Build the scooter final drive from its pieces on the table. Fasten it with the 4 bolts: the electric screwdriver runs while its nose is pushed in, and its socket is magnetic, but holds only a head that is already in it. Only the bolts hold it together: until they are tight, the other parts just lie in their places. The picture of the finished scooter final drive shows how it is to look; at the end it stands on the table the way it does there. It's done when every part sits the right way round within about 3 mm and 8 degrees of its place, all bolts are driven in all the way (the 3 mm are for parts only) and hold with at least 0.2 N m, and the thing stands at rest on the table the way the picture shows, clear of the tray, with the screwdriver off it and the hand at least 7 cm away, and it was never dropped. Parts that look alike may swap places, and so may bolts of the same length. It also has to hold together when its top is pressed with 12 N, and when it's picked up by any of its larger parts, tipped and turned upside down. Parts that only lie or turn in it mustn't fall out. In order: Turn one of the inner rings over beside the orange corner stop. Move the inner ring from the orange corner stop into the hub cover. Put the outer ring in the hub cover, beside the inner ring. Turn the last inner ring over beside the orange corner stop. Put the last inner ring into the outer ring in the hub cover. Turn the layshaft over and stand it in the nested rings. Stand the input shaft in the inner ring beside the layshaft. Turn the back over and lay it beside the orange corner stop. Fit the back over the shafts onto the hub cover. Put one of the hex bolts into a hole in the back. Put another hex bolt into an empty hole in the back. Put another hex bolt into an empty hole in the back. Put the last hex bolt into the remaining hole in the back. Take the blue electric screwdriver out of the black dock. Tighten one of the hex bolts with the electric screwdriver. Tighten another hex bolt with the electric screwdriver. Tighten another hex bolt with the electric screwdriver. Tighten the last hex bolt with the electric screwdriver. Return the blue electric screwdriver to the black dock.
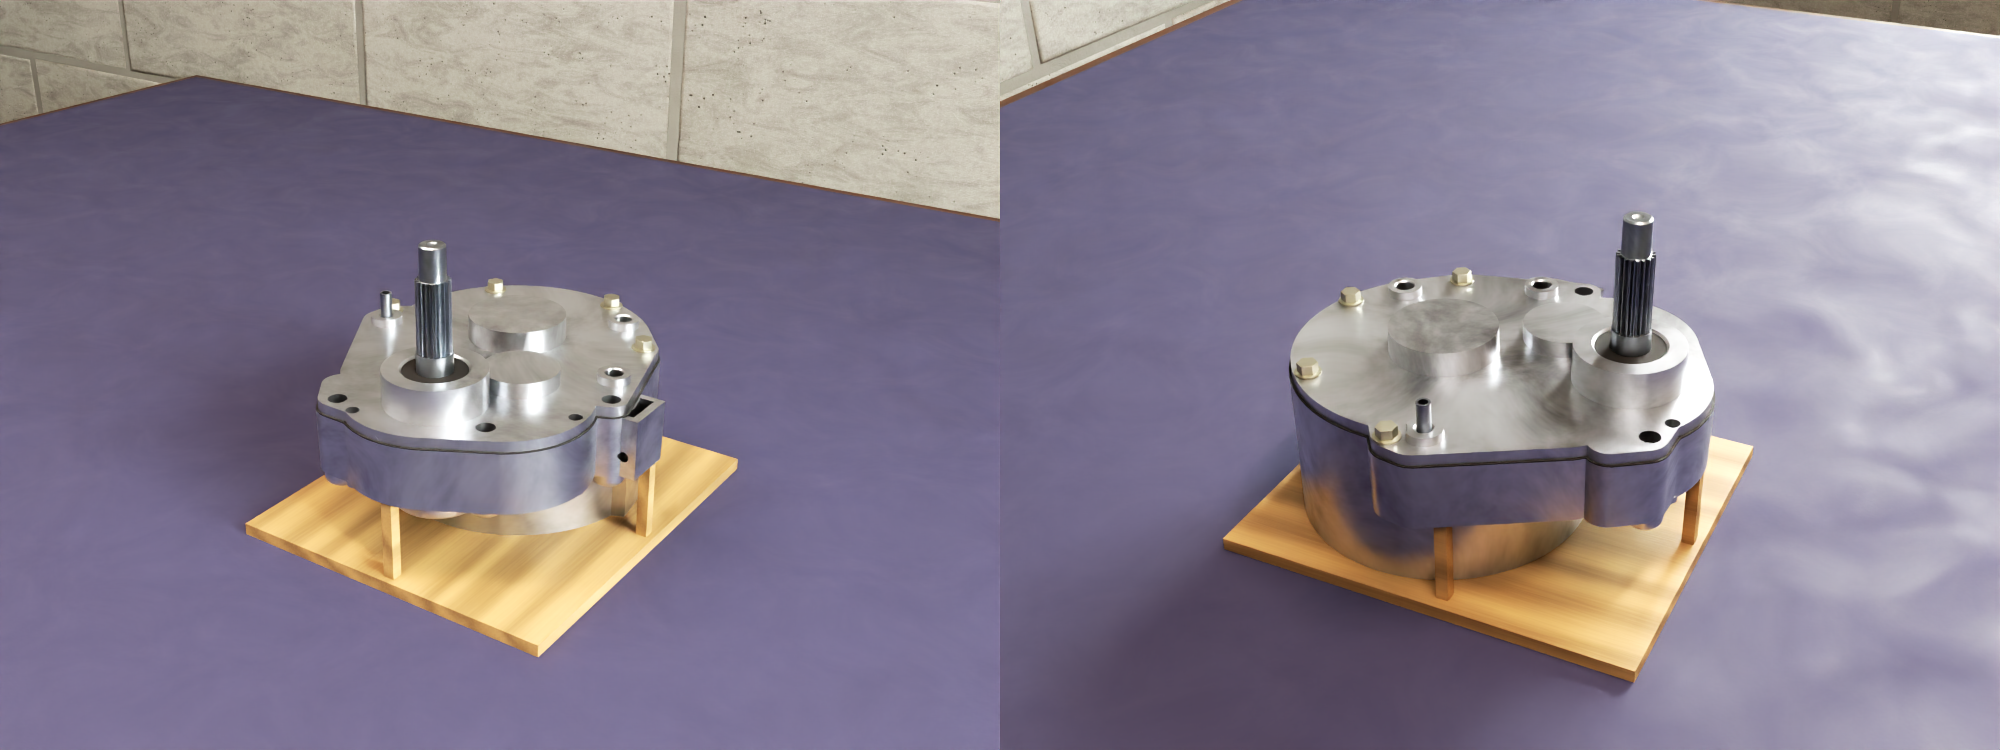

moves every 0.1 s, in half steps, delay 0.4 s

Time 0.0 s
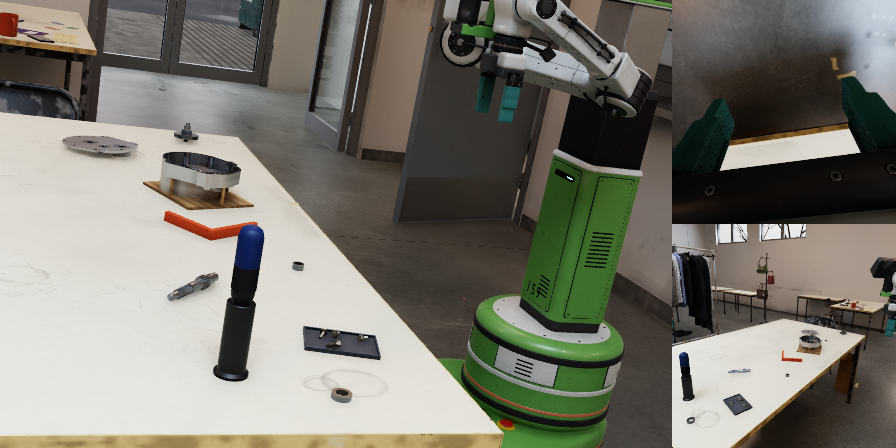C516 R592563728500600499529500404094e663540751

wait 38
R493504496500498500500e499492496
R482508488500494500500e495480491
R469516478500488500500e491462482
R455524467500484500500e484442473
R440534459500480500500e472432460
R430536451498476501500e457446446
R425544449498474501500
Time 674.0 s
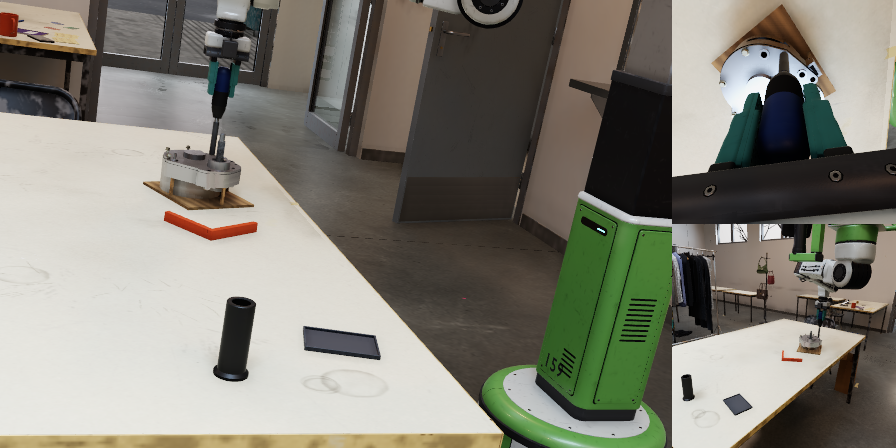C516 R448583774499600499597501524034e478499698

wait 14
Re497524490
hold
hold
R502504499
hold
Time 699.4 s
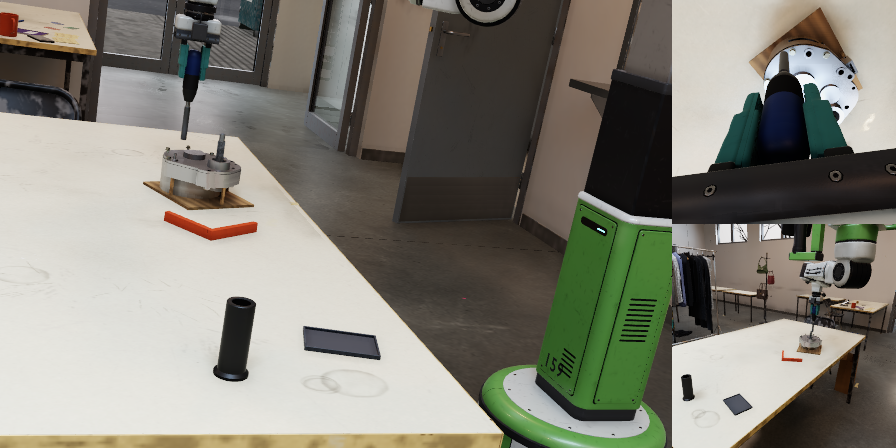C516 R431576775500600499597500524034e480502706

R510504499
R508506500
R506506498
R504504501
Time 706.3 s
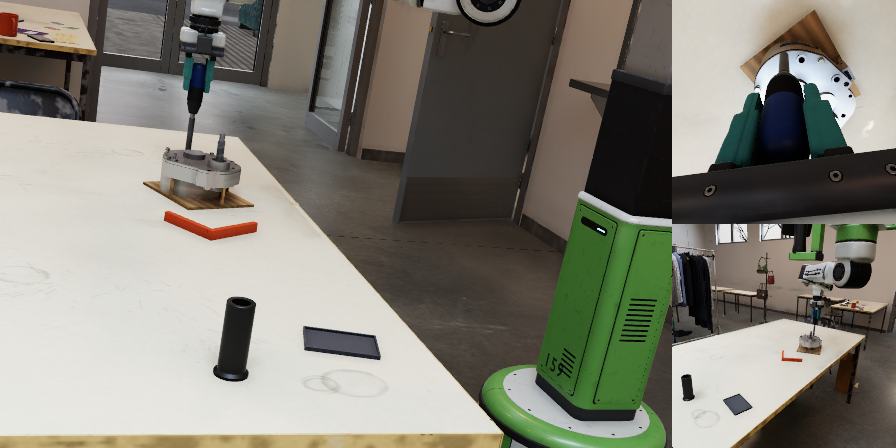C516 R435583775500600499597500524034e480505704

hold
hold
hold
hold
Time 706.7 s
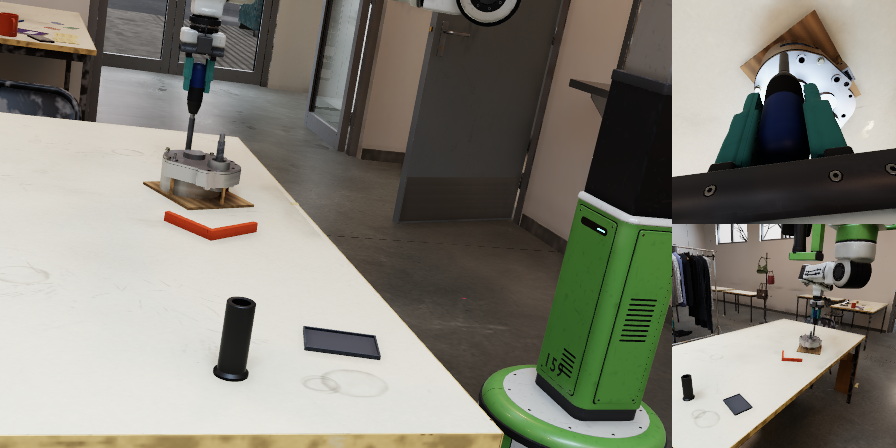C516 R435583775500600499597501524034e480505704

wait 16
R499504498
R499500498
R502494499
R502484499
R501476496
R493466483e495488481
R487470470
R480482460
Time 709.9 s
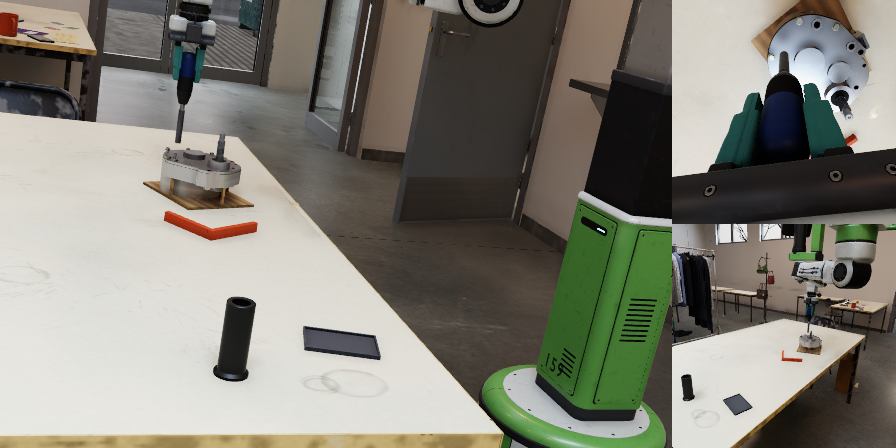C516 R430576764500600499597500524034e477502694

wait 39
R499498498
hold
R496498499
R493498498
R493500498
R493500496
R491502496
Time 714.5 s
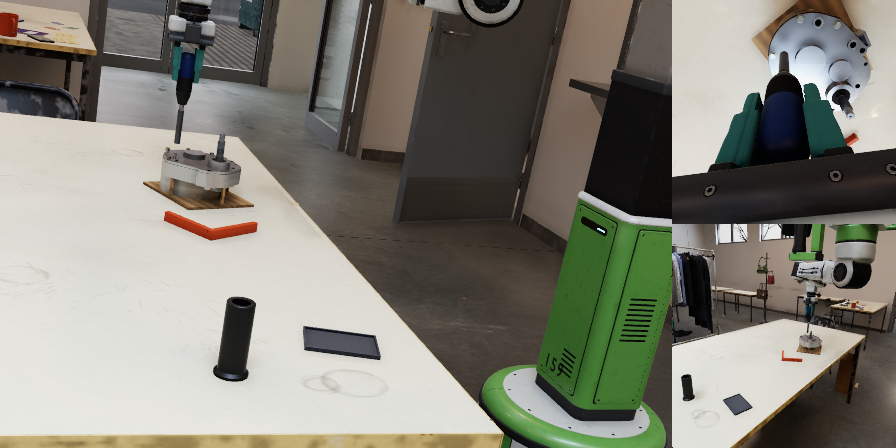C516 R429576763500600499597500524034e477502694

R491502496
R491502496
R491502498
R493502498
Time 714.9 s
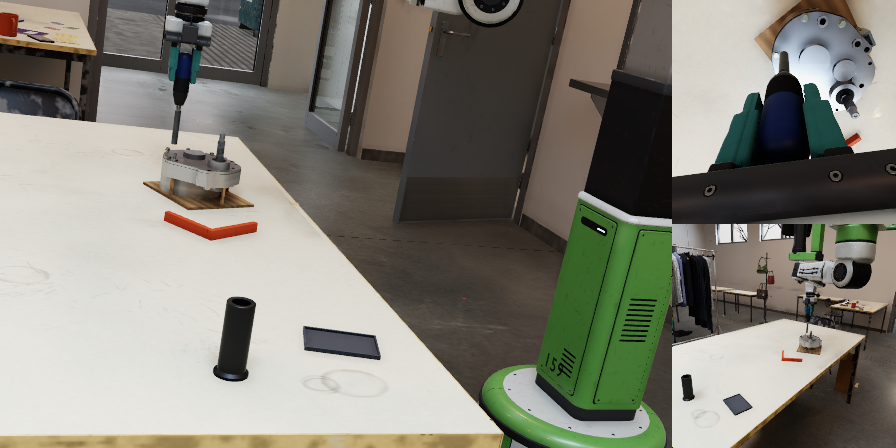C516 R427577763500600499597500524034e477502694

R496504499
R498504499
R498504501
R500502500
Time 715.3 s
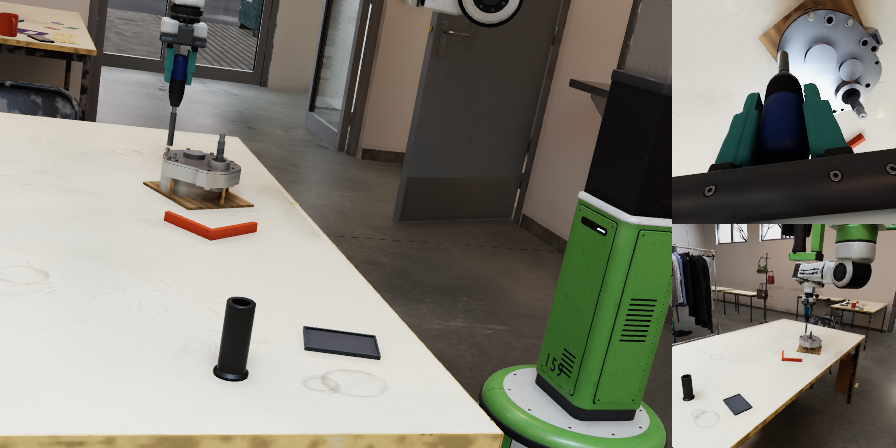C516 R425578762500600499597500524034e477503695

R500502500
R500504500
R500498500
hold
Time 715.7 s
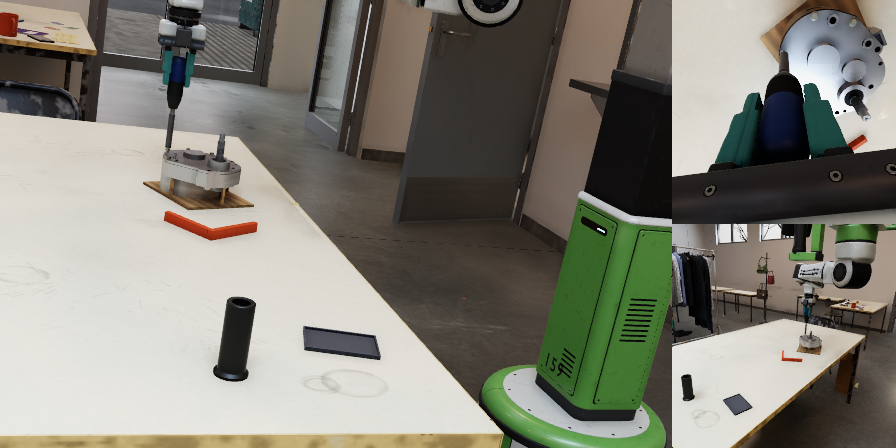C516 R425579762500600499597500524034e477504696

hold
hold
hold
hold
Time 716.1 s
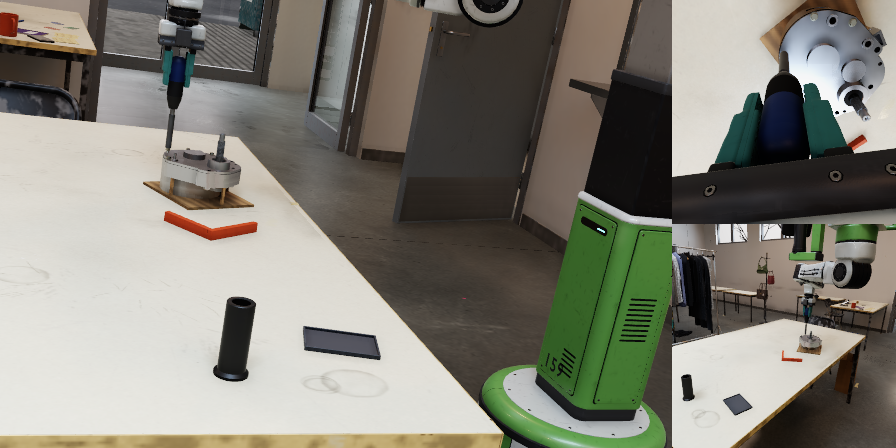C516 R425579762500600499597500524034e477504696

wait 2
R502502499
R502504499
R500506500
R500506500
R502506499
R502506499
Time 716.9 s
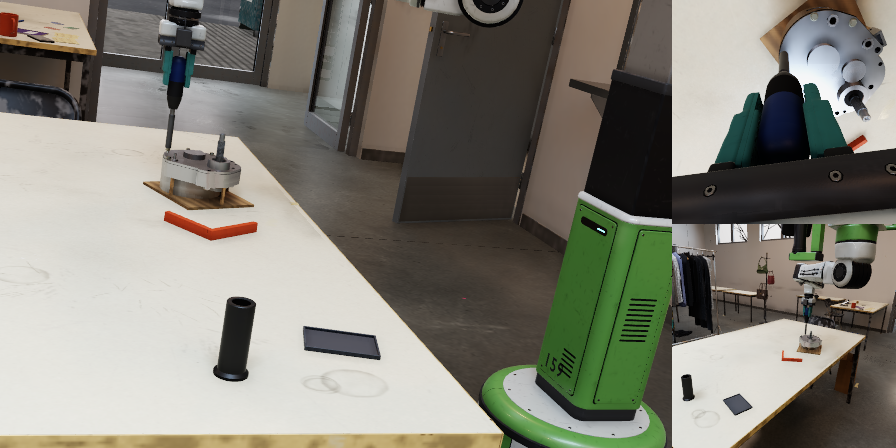C516 R425579762500600499597500524034e477504696

hold
R499506498
R499502498
R501504498
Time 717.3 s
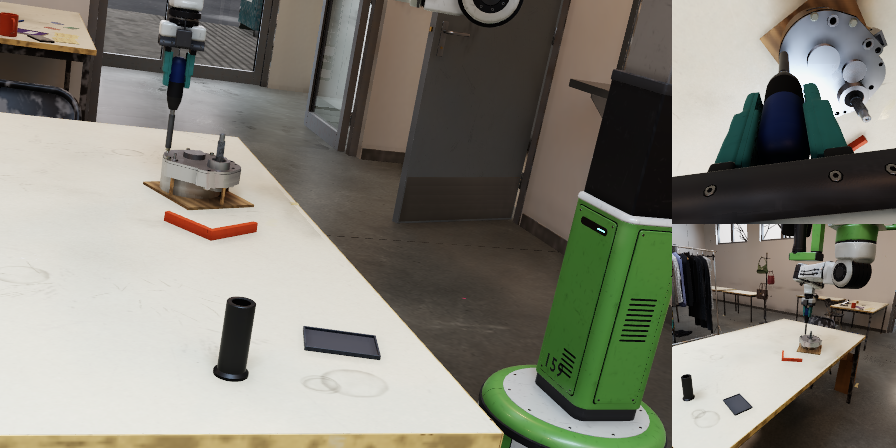C516 R425580762500600499597500524034e477505696

R502506499
hold
hold
R502506499
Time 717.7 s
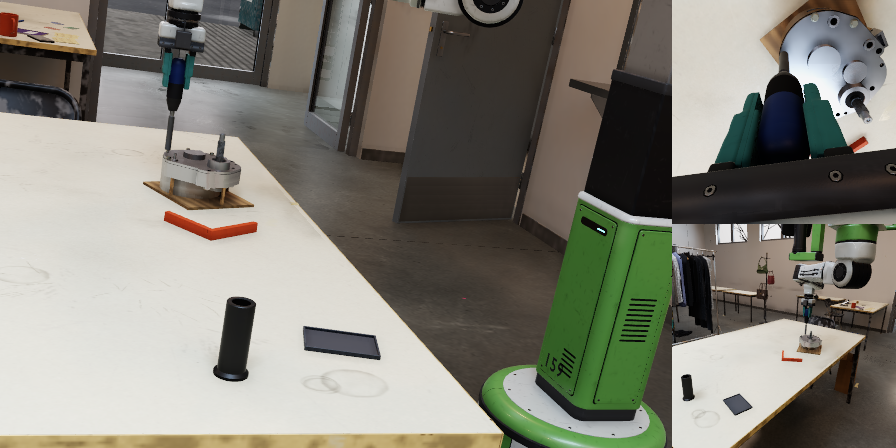C516 R425580762500600500597500524034e477505696

hold
hold
hold
R502506499
hold
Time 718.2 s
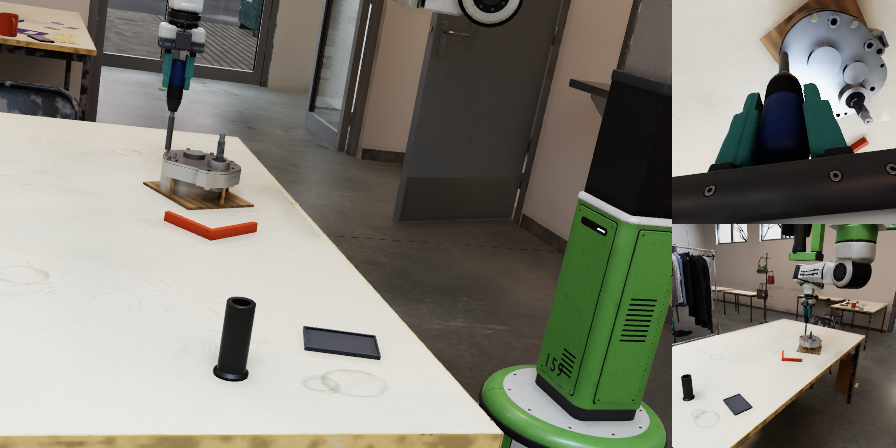C516 R425581762500600499597500524034e477505696

hold
hold
hold
R501506498
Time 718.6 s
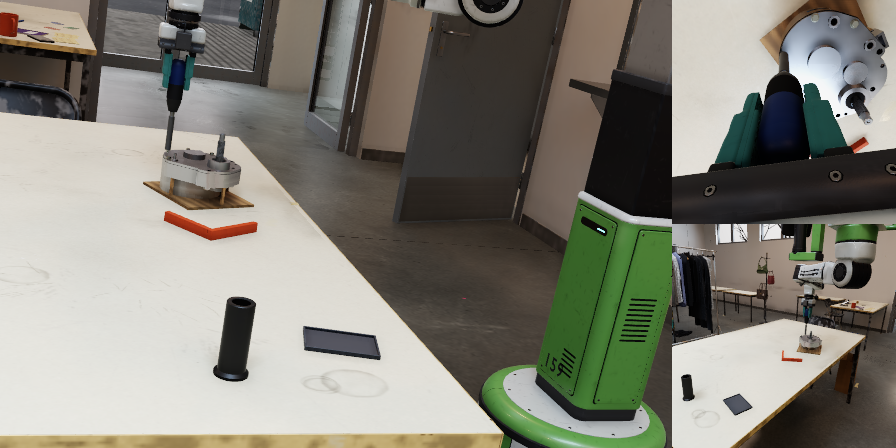C516 R425581762500600499597500524034e477505696

hold
hold
hold
R502506499
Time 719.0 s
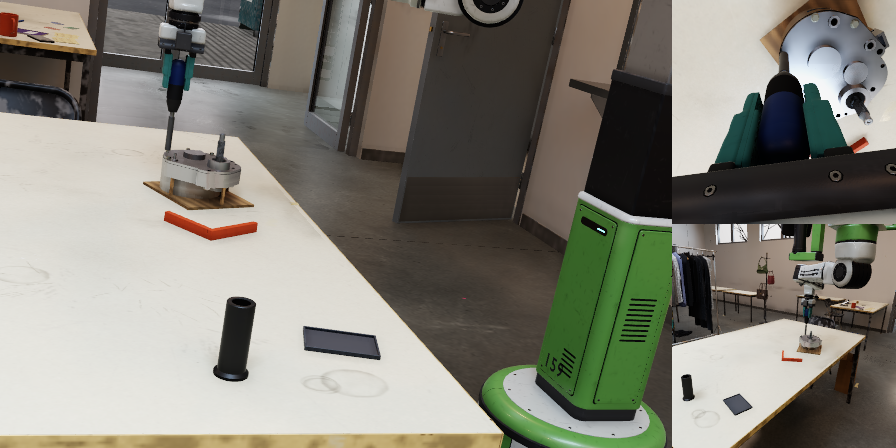C516 R425581762500600499597501524034e477505696

hold
hold
hold
hold
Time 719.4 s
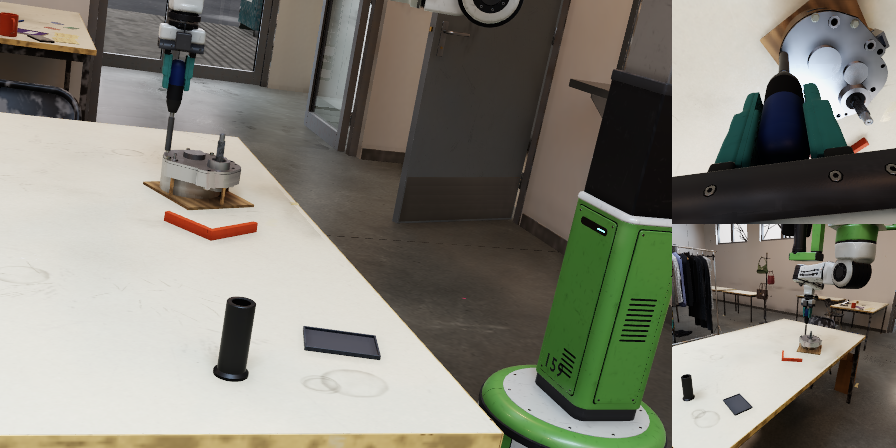C516 R425581762500600500597500524034e477505696

R500506500
hold
R502506499
hold
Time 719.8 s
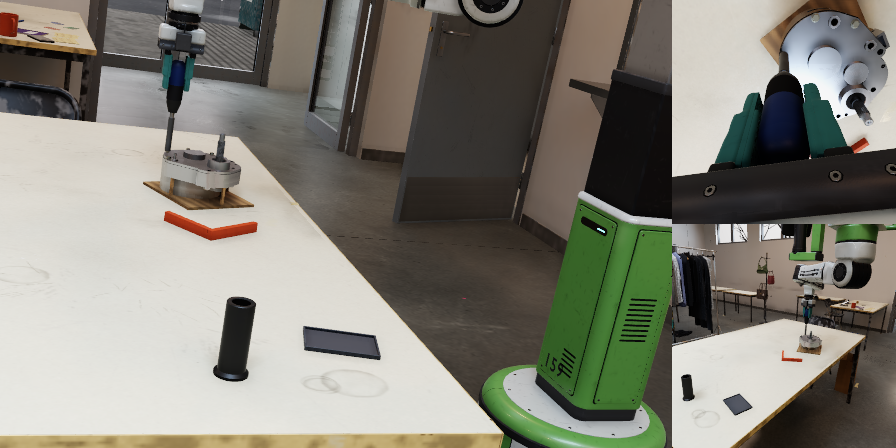C516 R425581762500600499597500524034e477506696

hold
hold
hold
R501506498
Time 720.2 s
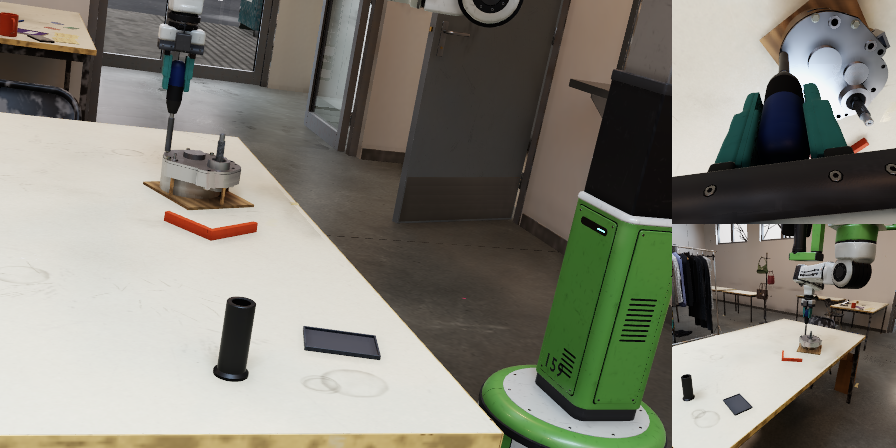C516 R425582762500600499597500524034e477506696

hold
hold
R502506499
hold
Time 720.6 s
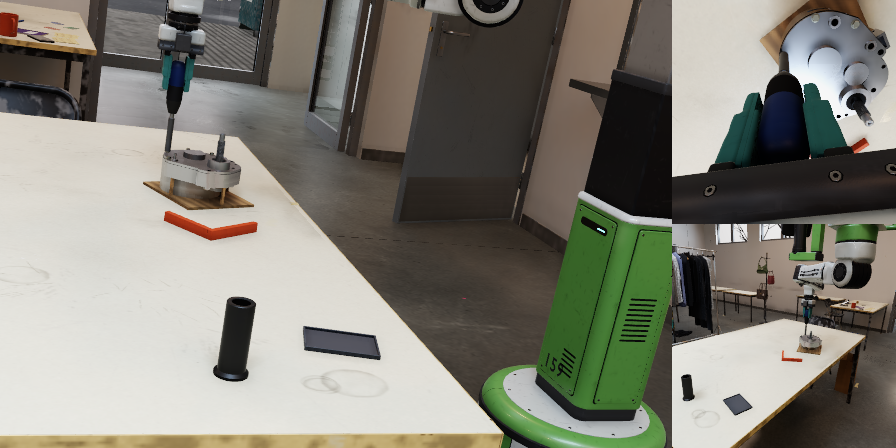C516 R425582762500600499597500524034e477506696

hold
hold
R502506499
hold
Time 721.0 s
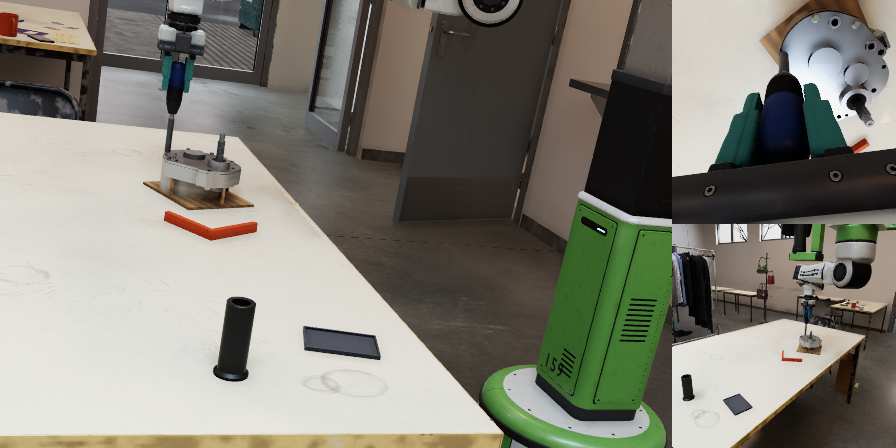C516 R425582762500600499597500524034e477506696

hold
R502506499
hold
hold
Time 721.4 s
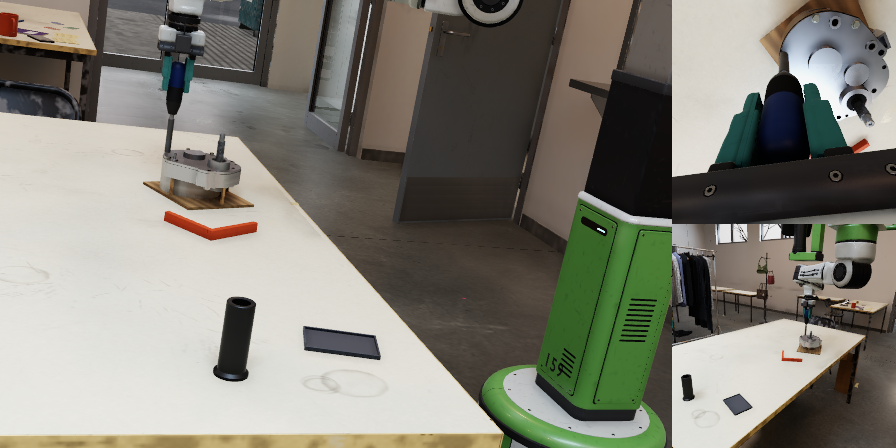C516 R425582762500600499597501525034e477506696

hold
hold
hold
hold
R502506499
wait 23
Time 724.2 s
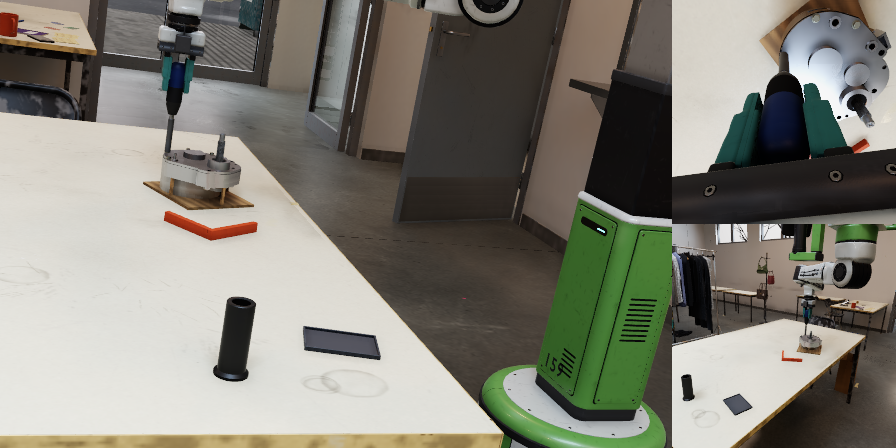C516 R425583762500600499597500524034e477506696

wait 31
R502504499
R502500499
R502496499
R502488499
R502478499
R500458500
R498440501
R498434501
R500430500
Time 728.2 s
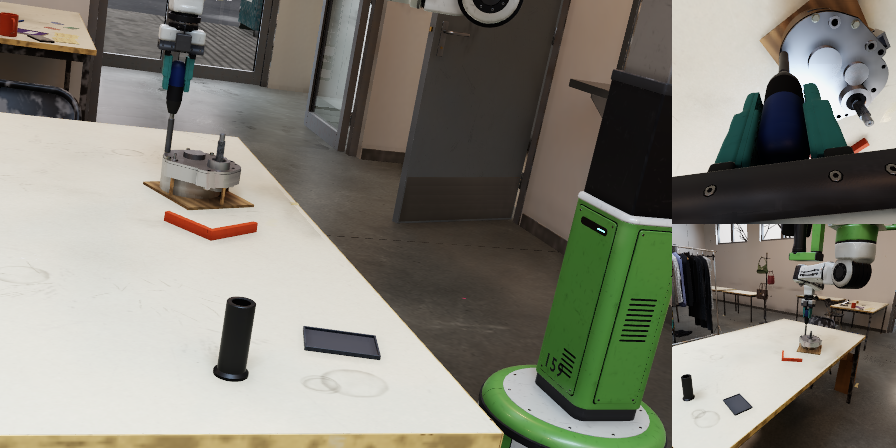C516 R425582762500600499597501524034e477506696

R502438499
R502452499
R502472499
hold
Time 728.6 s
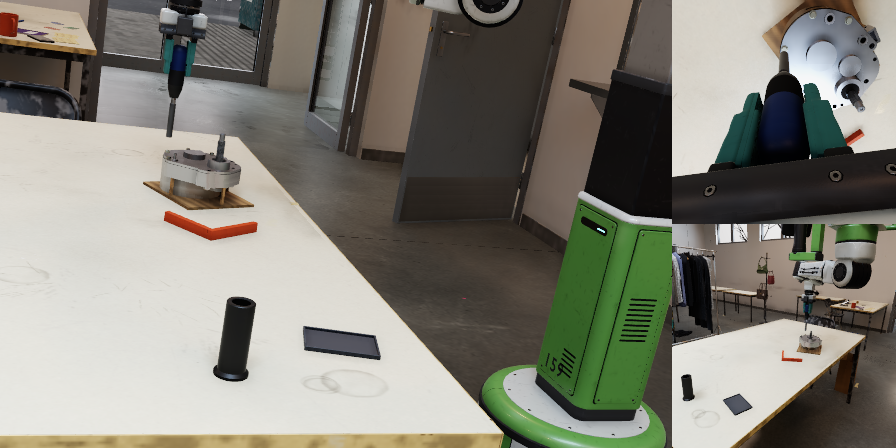C516 R425572762500600499597500524034e477500695

R500496500
hold
hold
hold
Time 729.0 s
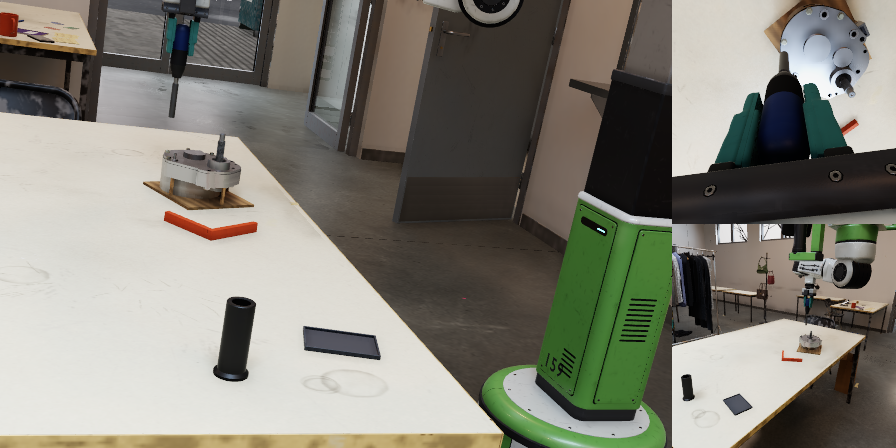C516 R425562762500600499597500524034e477495694

B499502500
B498507500
R502496499 B496514500
B493520500
B491526500
B490532500
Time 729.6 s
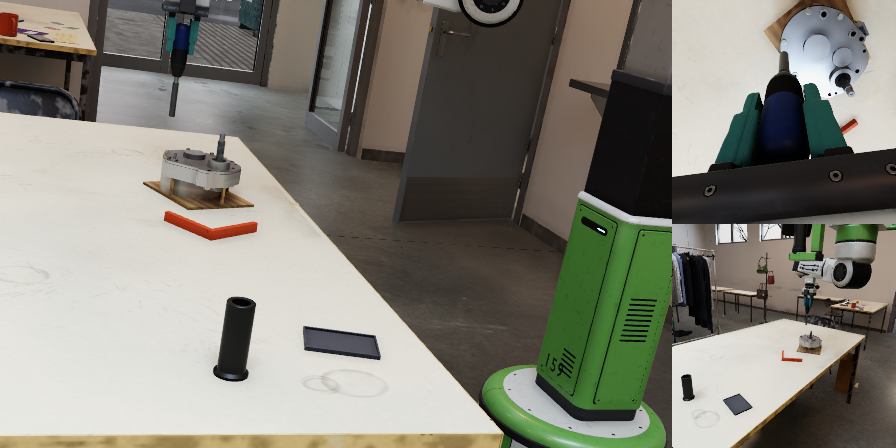C516 R425562761500600499597500524034e478495693

B488537499
B486542499
B484547500
B483551500
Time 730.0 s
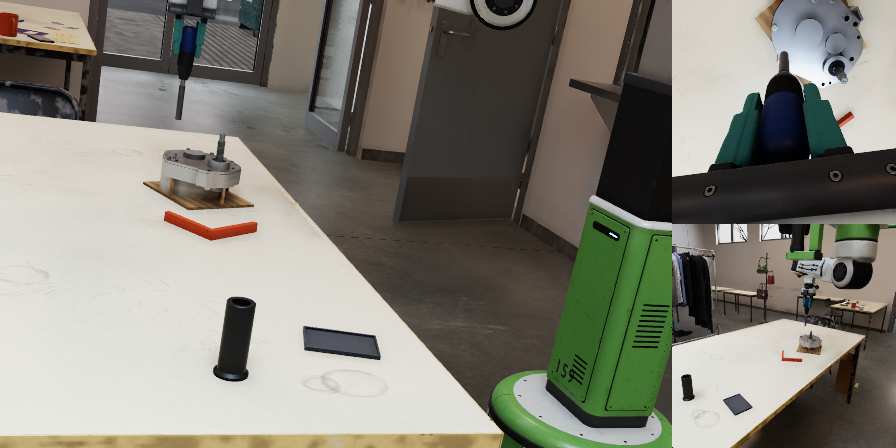C516 R430562755500600499597500524034e483495687

B483553499
B482555499
B481557500
B481557500
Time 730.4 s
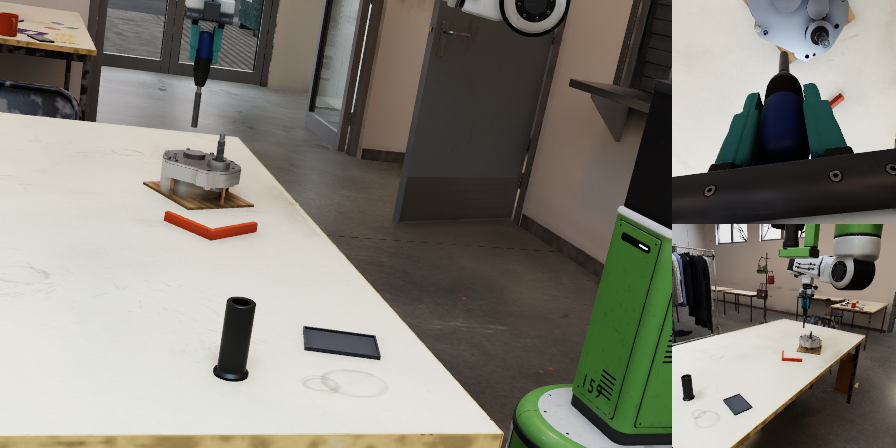C516 R443562737500600499597500524034e497495667

B481557500
B482556500
B482554499
B483551499
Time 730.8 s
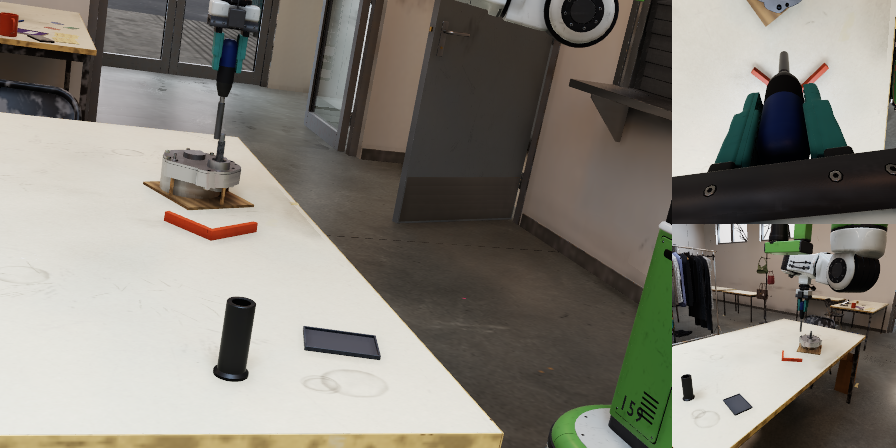C516 R458562716500600499597500524034e512495646

B484548500
B486544500
B488539500
B489534500
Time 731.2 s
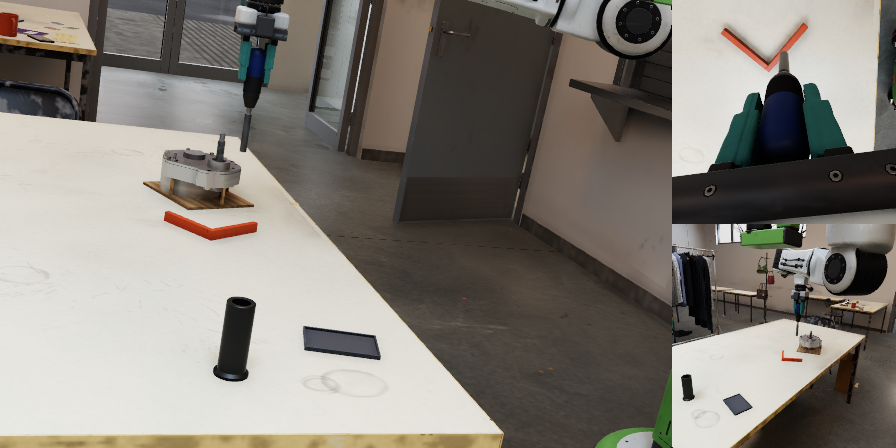C516 R473562697500600499597500524034e527495627

B490528500
B492522500
B495516500
B498509500
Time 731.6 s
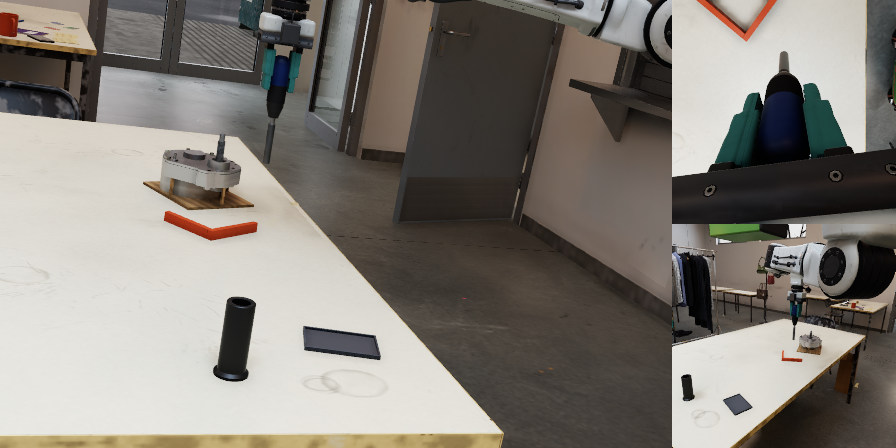C516 R483562682500600499597500524034e535495615

hold
hold
hold
hold
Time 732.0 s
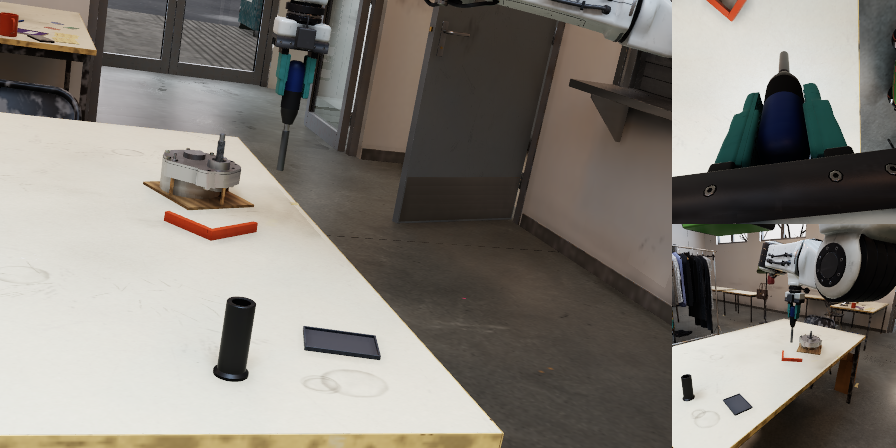C516 R489561673500600499597500524034e541495605

hold
hold
hold
hold
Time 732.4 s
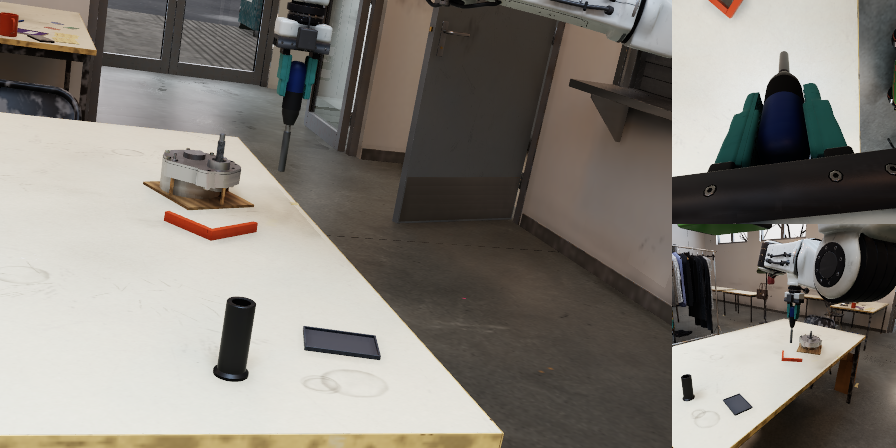C516 R489562673500600499597500524034e542495605

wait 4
R501498498
R501498487500504500500
R499498473500508500500
R497500453500516500500
R498502434500522500500
R496502412500530500500
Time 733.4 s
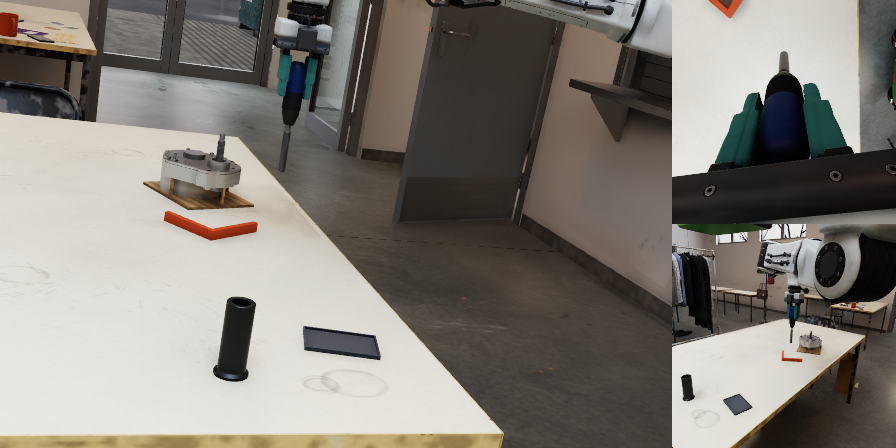C516 R490562673500600499597500524034e541495605

R494502398500534500500
R494504391500536500500
R496504393499536498500
R496500393499536498500
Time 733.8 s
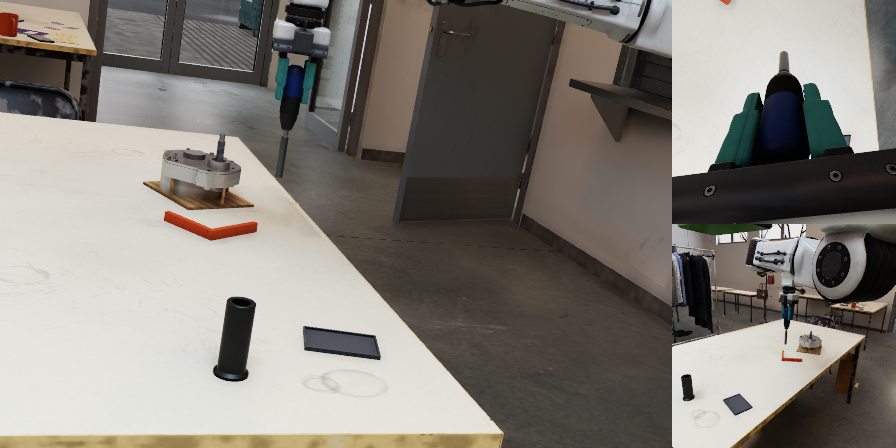C516 R489562662500600499599500511034e540494596

R497498395500536500500
R496502393500534500500
R495506393500534500500
R492506392500536500500
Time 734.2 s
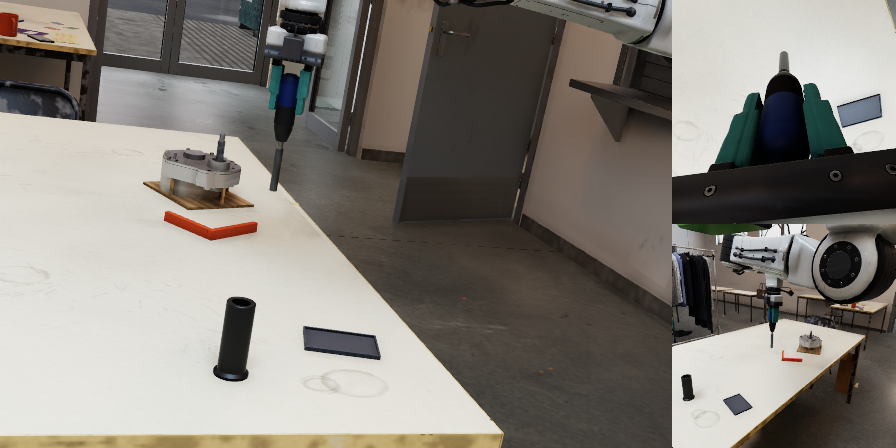C516 R488564637500600499598500481034e541492570

R495504393500536500500
R497506395499536498500
R498506397499536498500
R497506395500536500500
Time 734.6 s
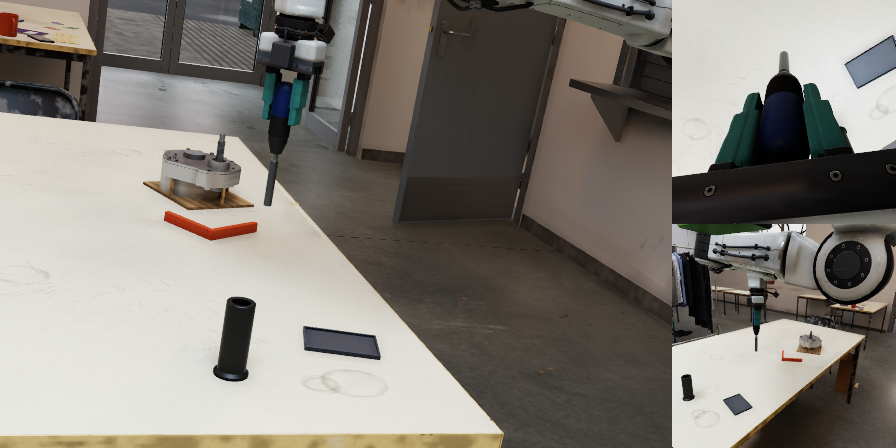C516 R487565617500600499592500460034e544492557

R496504393500536500500
R496504393498536501500
R496502393498536501500
R496502393500536500500
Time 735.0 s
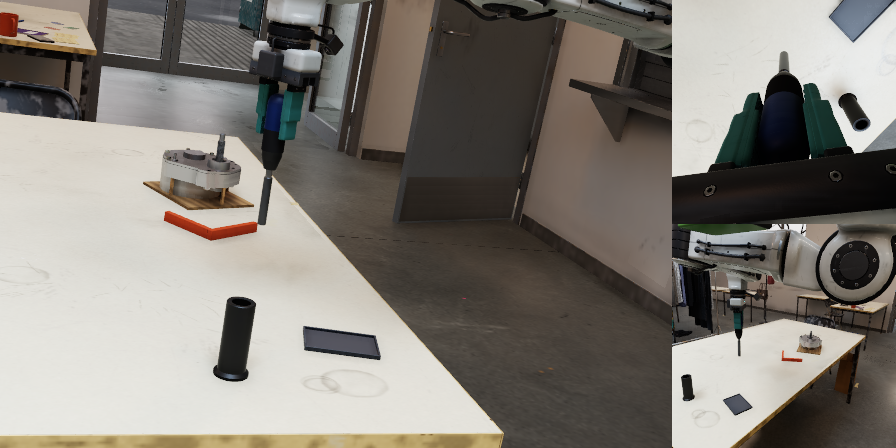C516 R486566595500600500578499438034e550493542

R496504393500534500500
R497506395500534500500
R498504397500536500500
R496504407500532500500
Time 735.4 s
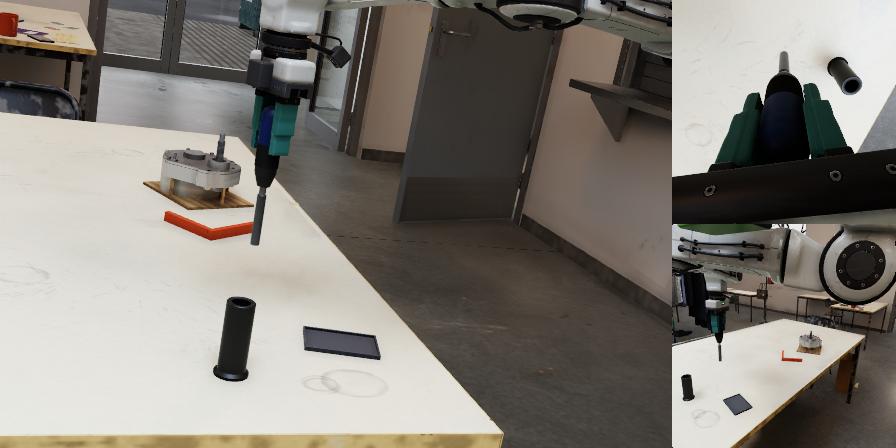C516 R485568573500600499559499419034e557494531

R496504422498526501500
R498502442498520501500
R499500461500514500500
R499498482
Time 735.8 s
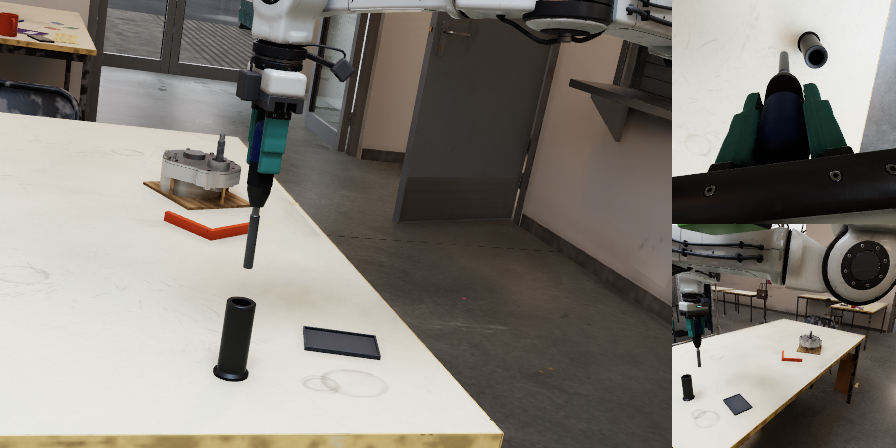C516 R484569551501600500537499407034e563496522

hold
hold
hold
hold
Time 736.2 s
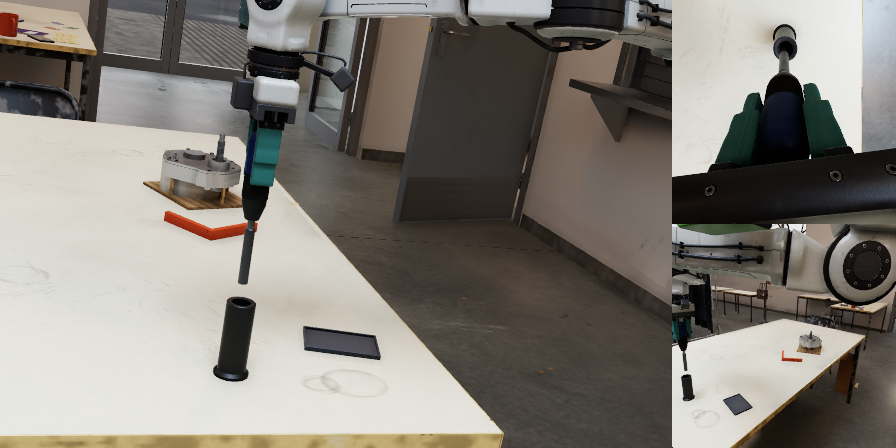C516 R484570540501600499525499403034e566498519

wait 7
R502500499
R502504499
R502512501
R505518503
R505528503
R502538501
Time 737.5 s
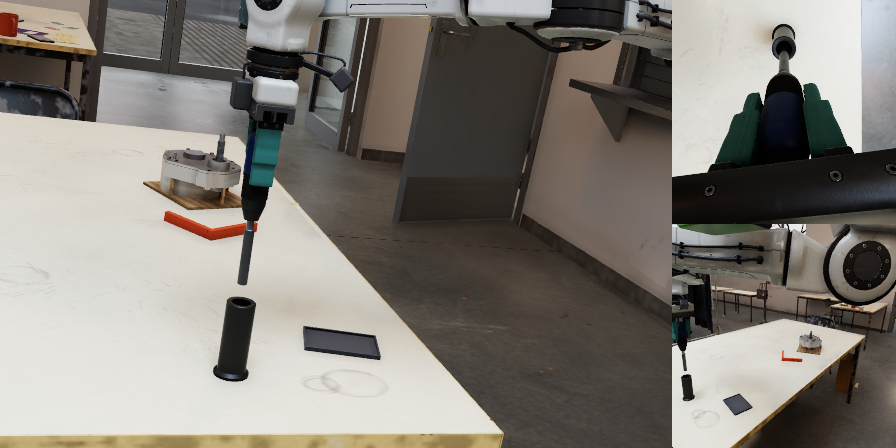C516 R484570540501600499525499403034e566498519

R502550499
R501554502
R501558502
R501562502
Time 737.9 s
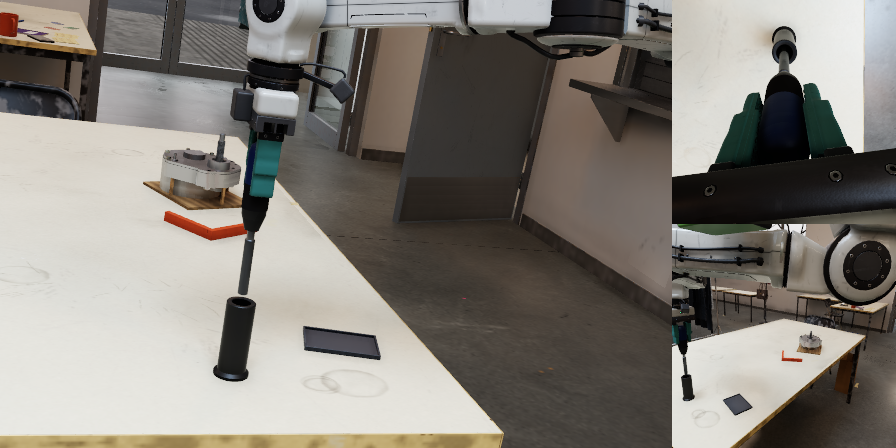C516 R484574540501600499525499403034e566500519

R502556499
R502548499
R502534499
R502522501
